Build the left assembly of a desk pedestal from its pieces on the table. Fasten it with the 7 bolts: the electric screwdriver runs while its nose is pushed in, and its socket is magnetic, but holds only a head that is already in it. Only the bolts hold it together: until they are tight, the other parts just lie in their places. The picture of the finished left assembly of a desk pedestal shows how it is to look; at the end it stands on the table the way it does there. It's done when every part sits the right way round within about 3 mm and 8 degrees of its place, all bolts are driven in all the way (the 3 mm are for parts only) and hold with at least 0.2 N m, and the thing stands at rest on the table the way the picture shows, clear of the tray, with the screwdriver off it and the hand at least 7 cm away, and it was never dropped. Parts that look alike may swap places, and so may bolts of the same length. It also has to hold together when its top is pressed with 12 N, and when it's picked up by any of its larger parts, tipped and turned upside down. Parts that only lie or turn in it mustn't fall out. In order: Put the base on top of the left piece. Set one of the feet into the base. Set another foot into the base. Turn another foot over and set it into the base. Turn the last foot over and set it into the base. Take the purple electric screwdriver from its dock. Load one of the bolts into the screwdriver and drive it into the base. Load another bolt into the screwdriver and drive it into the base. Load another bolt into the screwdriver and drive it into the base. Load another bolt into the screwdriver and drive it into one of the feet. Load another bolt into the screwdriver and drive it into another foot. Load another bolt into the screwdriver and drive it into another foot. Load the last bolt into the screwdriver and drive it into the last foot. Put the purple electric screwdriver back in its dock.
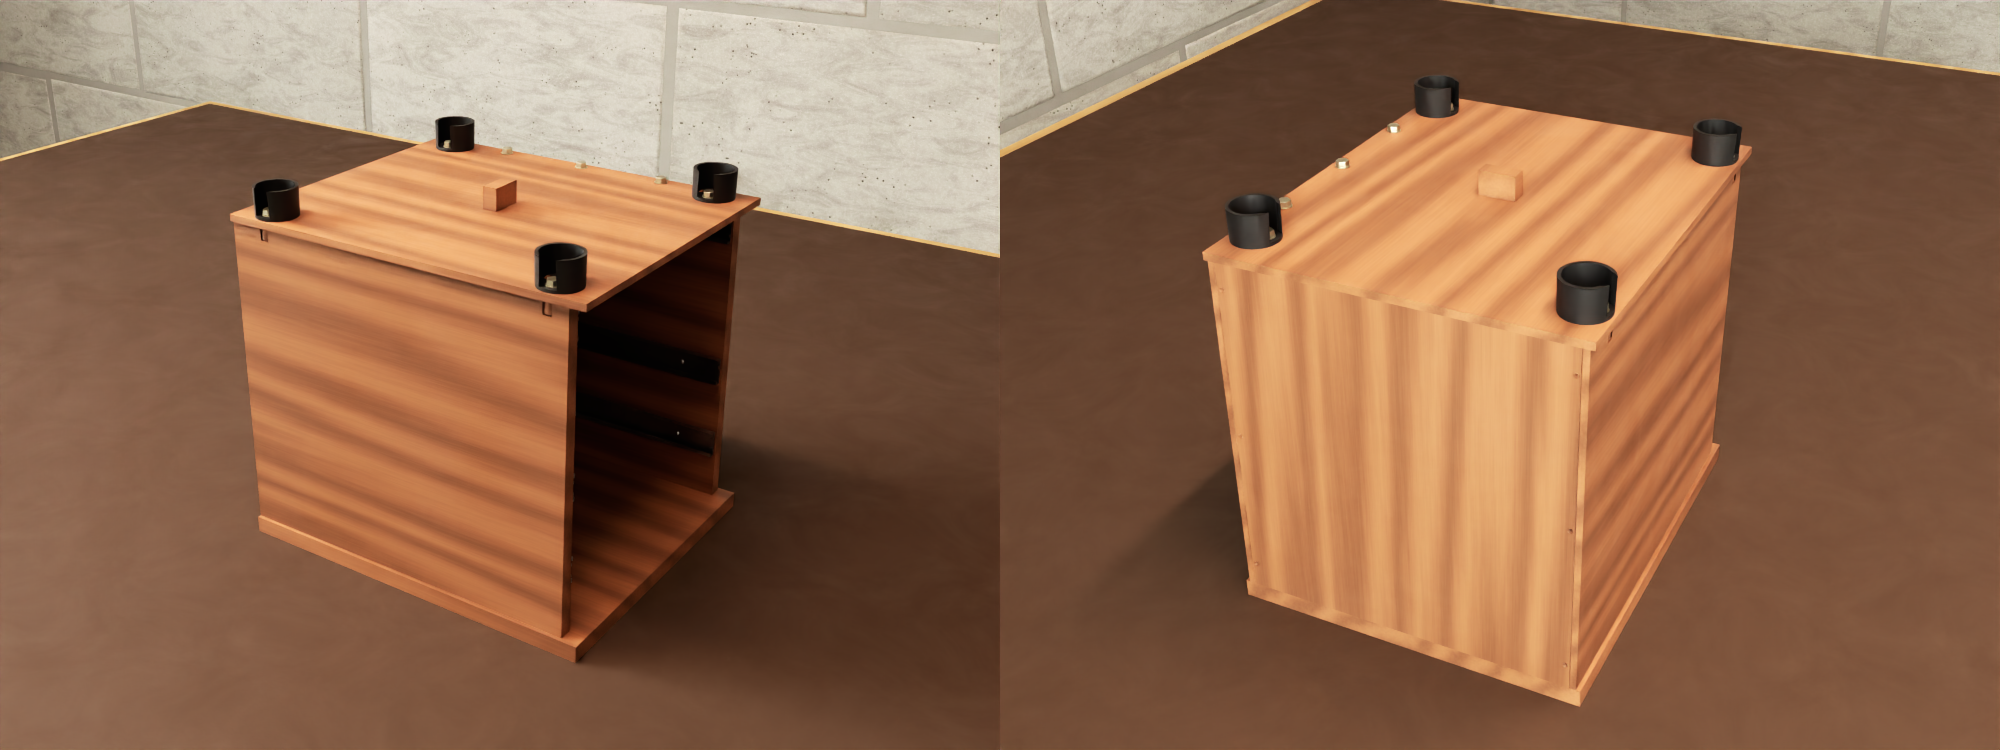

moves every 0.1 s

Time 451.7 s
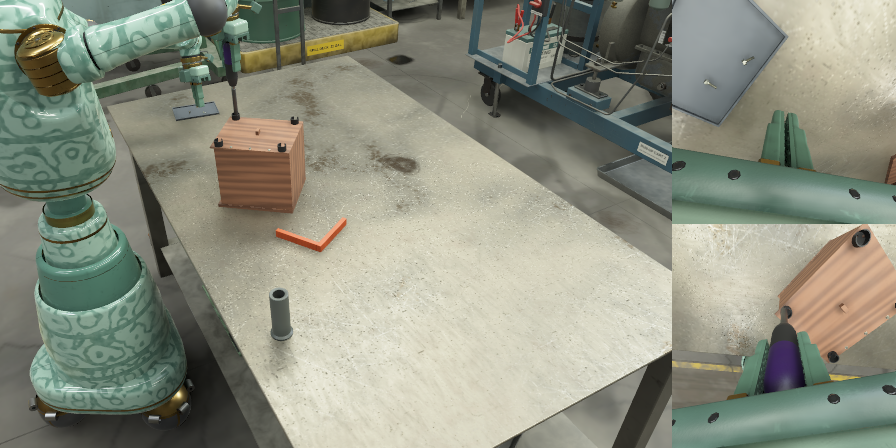C537 R429659633499600499574500433030e431599561 L385725715511596473574474438002e310663707

L513486472485488498500
R500504500 L514485472485489499500
L514485472485489499500
R500504500 L515485472485489500500
L514486473484489500500
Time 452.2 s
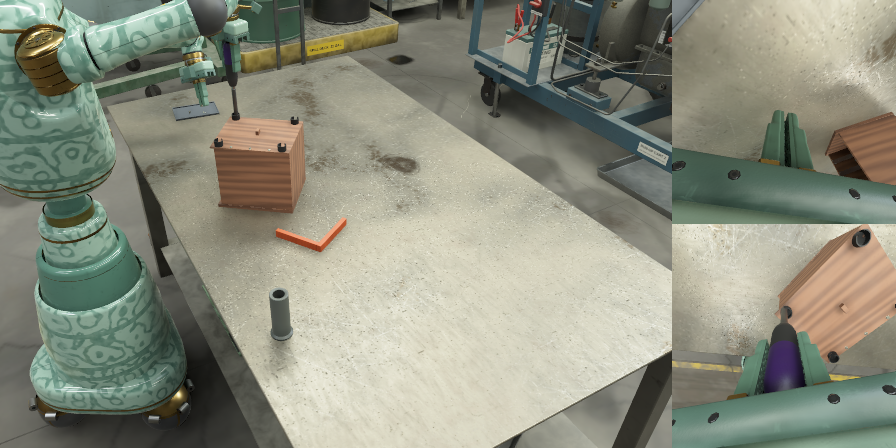C537 R429659633499600499574500433030e431599561 L392718701520585452584460463002e311663707

R500504500 L514485473484490501500
L514485473484490501500
L514484473484490502500
R500504500 L513484473484491502500e503508496
L512484473483491502500
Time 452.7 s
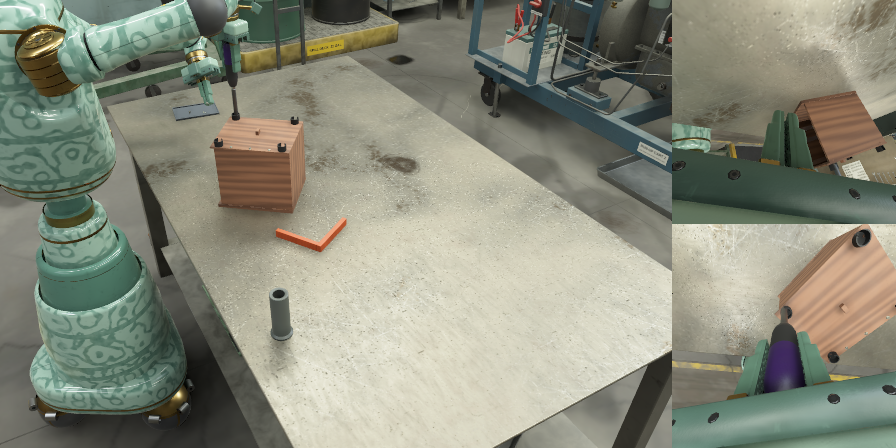C537 R429659633499600499574500433030e432600561 L399710687528570434589456491002e314665705

R500505500 L512484473483492503500
L513484474483492503500
L514485473483493504500
L514485473483493504500
L514484474483493504500
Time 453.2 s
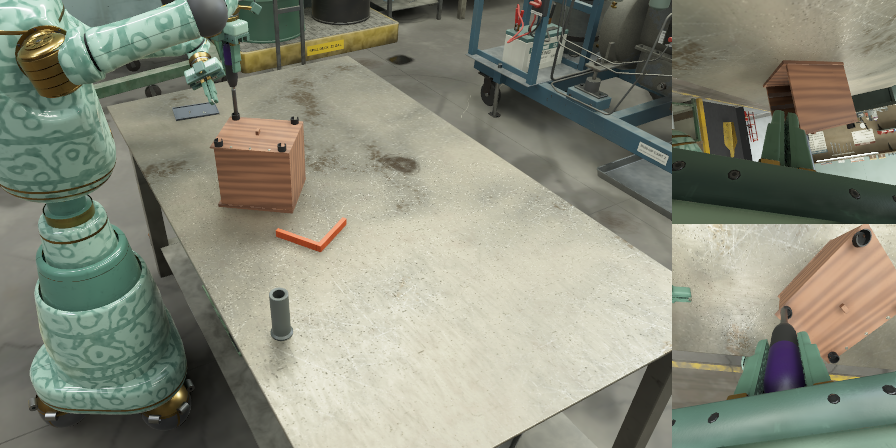C537 R429659633499600499574500433030e432600561 L406702673534549420592463516002e316669702

L513484474483494505500
R500505500 L513483474482495505500
L513483474482495505500
L512484474483495505500
L511483475483496505500
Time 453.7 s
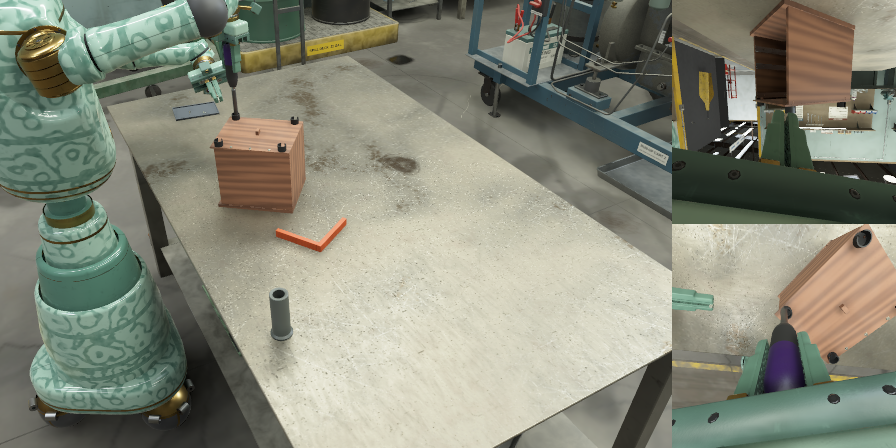C537 R429659632499600499574500433030e432600561 L412693659538526411592480533002e320673697

L512483475482497506500
L512484476483498506500
L512486477484499505500
L510488482487499504500
L507492488490499503500
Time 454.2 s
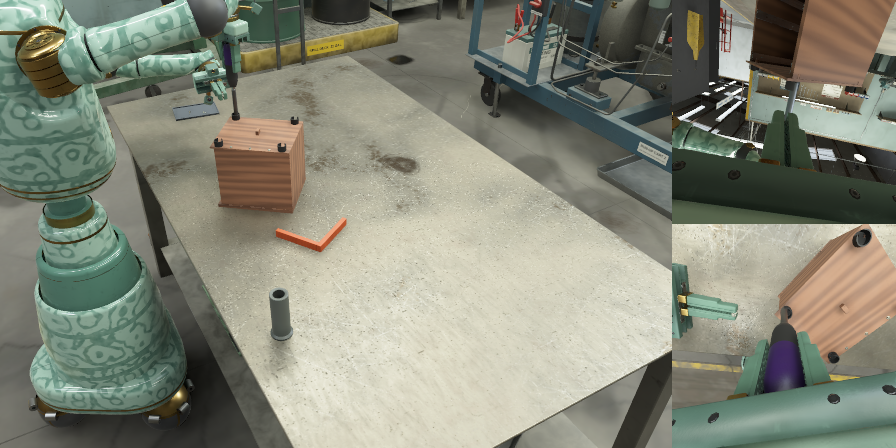C537 R429659632499600499574500433030e432600561 L418685648539505408592498539002e325676691

L504495493495499502500
hold
hold
hold
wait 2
R500488500
